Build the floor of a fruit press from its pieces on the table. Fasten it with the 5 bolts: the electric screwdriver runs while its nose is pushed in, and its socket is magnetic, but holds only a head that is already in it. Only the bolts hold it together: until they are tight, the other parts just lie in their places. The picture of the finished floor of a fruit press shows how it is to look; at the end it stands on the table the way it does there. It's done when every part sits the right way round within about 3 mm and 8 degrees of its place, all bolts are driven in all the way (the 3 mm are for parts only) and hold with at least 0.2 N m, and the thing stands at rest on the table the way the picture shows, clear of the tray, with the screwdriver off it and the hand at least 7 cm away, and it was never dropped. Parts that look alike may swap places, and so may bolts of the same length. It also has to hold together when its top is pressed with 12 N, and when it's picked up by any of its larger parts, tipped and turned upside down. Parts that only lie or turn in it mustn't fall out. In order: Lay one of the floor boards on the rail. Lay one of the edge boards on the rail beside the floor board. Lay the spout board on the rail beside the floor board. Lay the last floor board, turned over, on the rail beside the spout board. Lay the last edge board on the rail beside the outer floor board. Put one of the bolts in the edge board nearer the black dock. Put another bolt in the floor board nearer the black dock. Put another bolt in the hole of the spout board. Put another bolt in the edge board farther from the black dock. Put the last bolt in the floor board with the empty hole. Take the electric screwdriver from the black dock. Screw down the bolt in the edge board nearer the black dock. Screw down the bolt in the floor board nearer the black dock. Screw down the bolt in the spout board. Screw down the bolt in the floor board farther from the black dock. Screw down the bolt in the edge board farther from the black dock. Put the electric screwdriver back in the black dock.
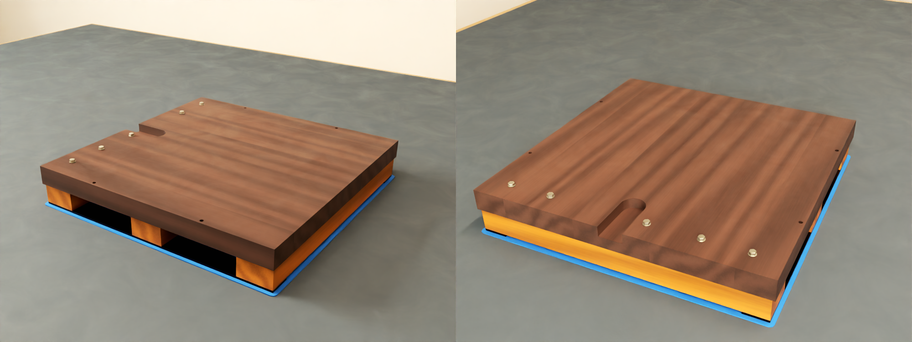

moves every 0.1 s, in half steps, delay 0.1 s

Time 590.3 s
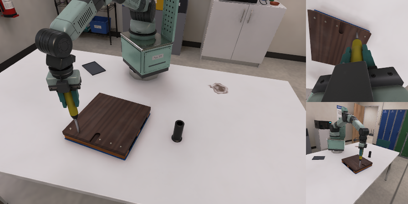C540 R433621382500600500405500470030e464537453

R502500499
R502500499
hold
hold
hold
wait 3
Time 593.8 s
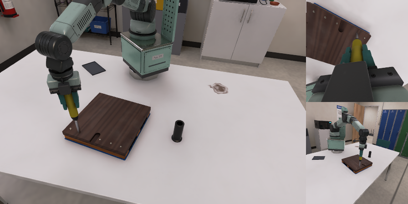C540 R433623382500600500405500469030e464538452

hold
R500510500
hold
R502510499
hold
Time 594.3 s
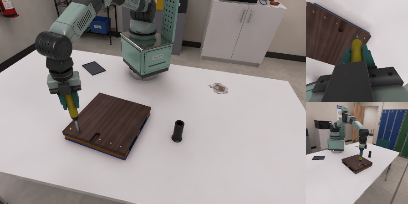C540 R433623382500600500405500469030e464538452

hold
R501510502
hold
R500510500
hold
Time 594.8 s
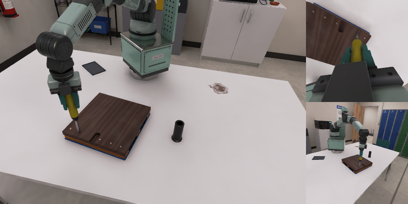C540 R433623382499600500405500469030e464538452

R500510500
hold
R500510500
R500512500
hold
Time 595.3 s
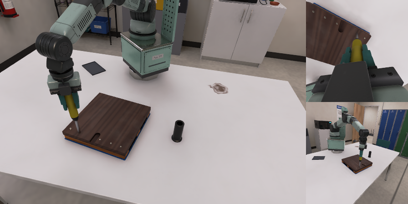C540 R433623382500600501405500469030e464538452

R502512499
hold
R503512501
hold
hold
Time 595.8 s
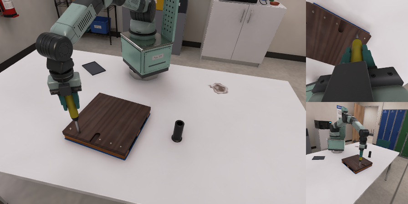C540 R433623382499600501405499469030e464538452

hold
R500512500
hold
hold
hold
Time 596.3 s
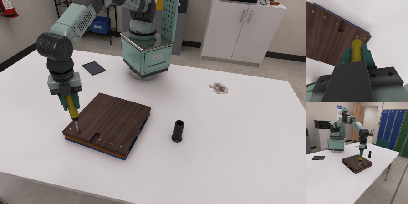C540 R433623382499600501405500469030e464538452

hold
hold
hold
hold
hold
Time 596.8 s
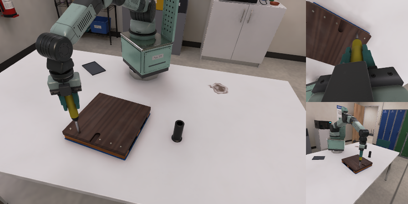C540 R433624382499600501405500469030e464538452

hold
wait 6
R500504500
R500498500
R500490500
R500482500
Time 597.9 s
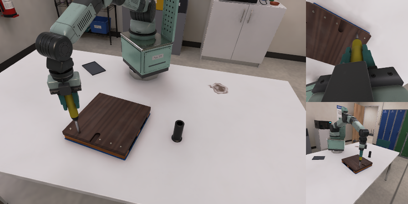C540 R433623382500600500405500469030e464537452

R493470500
R482462502
R466476507
R456494508
R463506509
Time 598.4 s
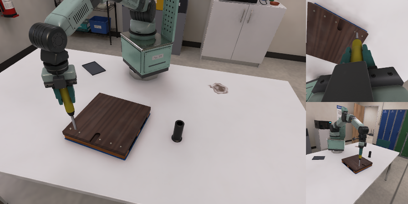C540 R428617383500600500405500469030e461537454

R477508505
R489506502
hold
hold
hold
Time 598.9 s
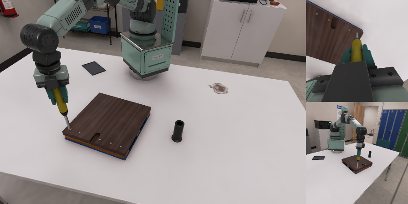C540 R423619384500600500405500469030e459538454

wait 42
R501498502
R498500508
R498502513
R499504510
R500504504
R499504503
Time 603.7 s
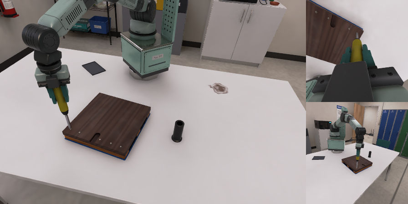C540 R423620386500600500405500469030e459536455

R500504500
R500504500
R500504500
R500506500
hold
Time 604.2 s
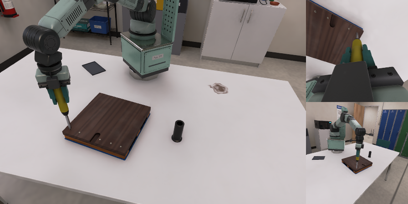C540 R423620386500600500405500469030e459537455

hold
hold
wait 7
R500504500500490500500
R503502501500452500500
R502500503500420500500
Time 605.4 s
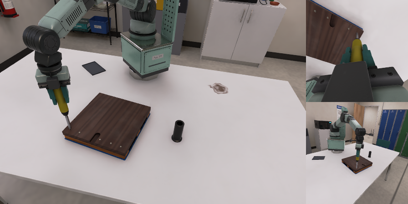C540 R423620386499600500408499462030e458537455

R500500504500426500500
R498500501502456499500
R499500498502496499500
R499500498500534500500
R499500498500568500500
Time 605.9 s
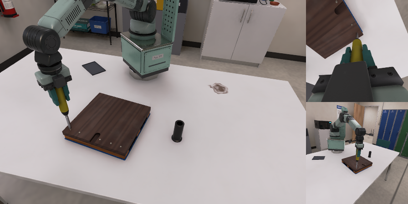C540 R423620386500600500428500431030e456536456

R501498497500594500500
R501498497500602500500
R502498499500596500500e523502488
R502498499500574500500
R501498502500546500500
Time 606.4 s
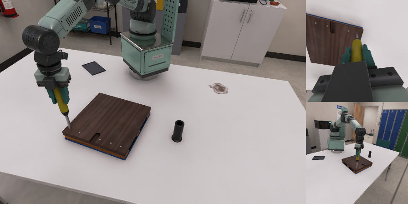C540 R423620386500600500400500508030e461537453

R499498503500504500500
R498498501500466500500
R498500501500430500500
R497500499500416500500
R501502497500446500500
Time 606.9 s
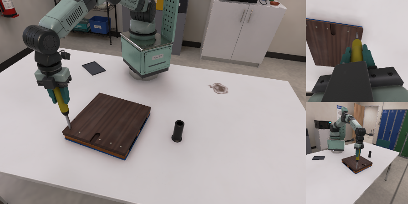C540 R423620386500600500401500484030e459537455

R502504499500482500500
hold
hold
hold
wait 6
R500504500500498500500
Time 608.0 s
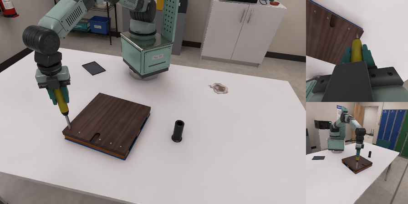C540 R423620386500600500405500468030e459537455

R499502503500466500500
R499498503499426498500
R498498501500422500500
R499498498500444500500
R501498497500484500500
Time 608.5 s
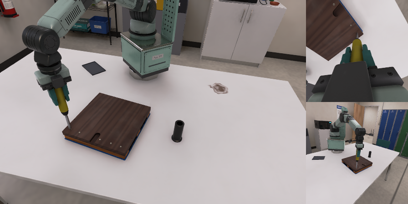C540 R423620386500600500432500427030e456537456

R501498497500522500500
R502498496500560500500
R503498498500588500500
R503498501498600501500
R500500504498602501500
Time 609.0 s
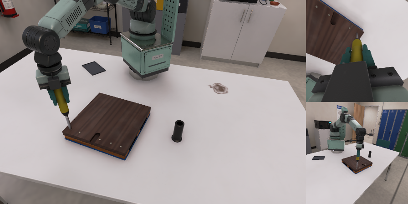C540 R423620385499600500403499477030e459537455

R499500506500584500500
R498500504502556499500
R497500502502516499500
R496500500500478500500e502502499
R497500499500440500500
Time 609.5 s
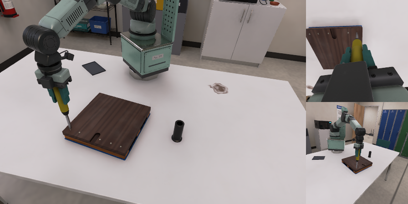C540 R423620386500600500401500512030e461537454

R503500498500414500500
R503502498500434500500
R502504499500476500500
hold
hold
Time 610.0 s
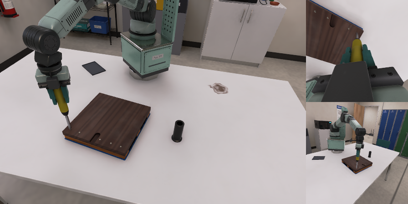C540 R423620386499600500405500468030e459537455

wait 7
R502504499500500500500
R501502502500470500500
R502500503499428498500
R500500504499422498500
R497500499500440500500
R496500498500478500500
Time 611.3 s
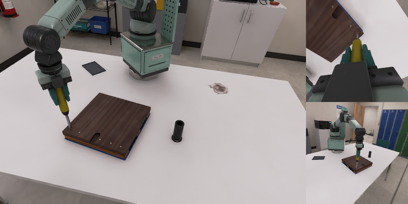C540 R423620386500600500429499430030e456536456

R497500495500518500500
R500500496500558500500
R503500493500586500500
R504498495500600500500
R506498499498602501500
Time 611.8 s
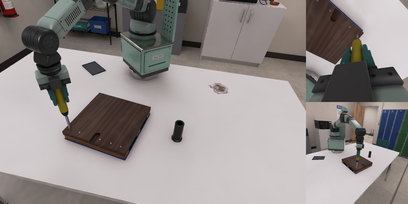C540 R423620385500600501406500466030e459538454

R504498502498584501500
R502498503499560498500
R500498504499522498500
R498500504499482498500
R497500502500442500500
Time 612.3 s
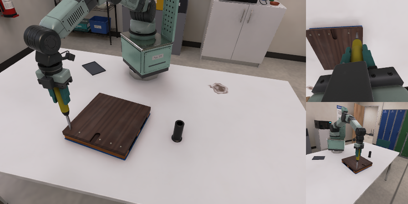C540 R424620386499600500401499517030e461536454

R497502499500414500500e489504502
R499502498500432500500
R499504498500470500500
hold
hold
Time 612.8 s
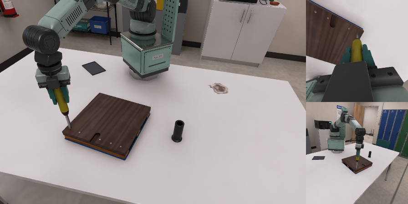C540 R423620386500600500405500468030e459537455

hold
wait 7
R500502500500478500500
R498500501500436500500
R497500499500420500500
R499500498500436500500
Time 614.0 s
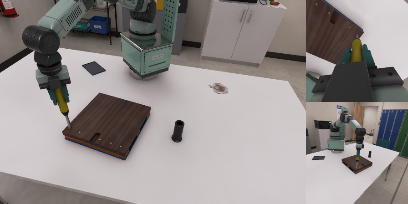C540 R423620386500600500419500441030e457537455

R503500498
R503498498498512501500
R503498501500550500500
R501498502499582498500
R501498502500598500500
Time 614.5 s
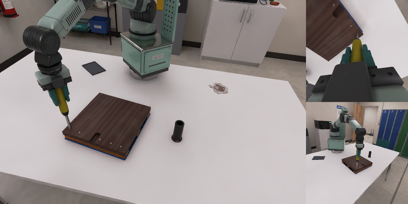C540 R423620386500600500417500445030e458537455

R498498501500604500500
R497500502500588500500
R496500500500566500500
hold
R499500498500488500500
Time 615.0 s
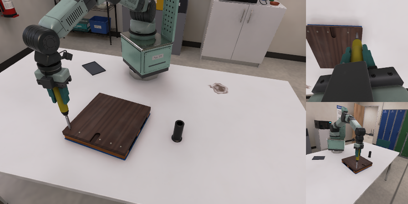C540 R423620386500600500402500520030e461537454

R501498497500450500500
R502498499500418500500
R503500501500424500500
R502500499500464500500
R502500499
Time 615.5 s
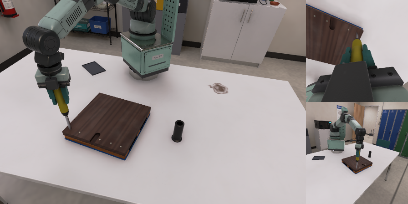C540 R423621386499600500405499470030e458537455

hold
R500500500499500498500
hold
hold
hold
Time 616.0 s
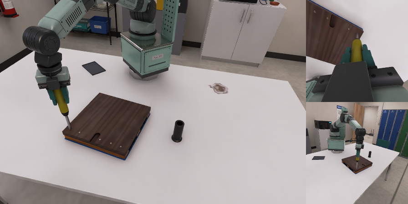C540 R423621386500600500405500469030e458537455

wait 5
R500504500
R500506500
R500508500
R500510500
R500510500
R501510502
R501510502
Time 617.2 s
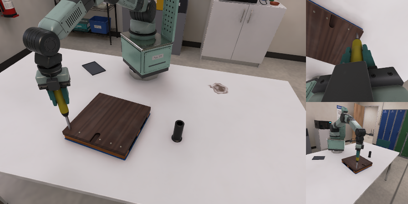C540 R423622386499600500405500469030e458538455

hold
R502510499
hold
hold
hold
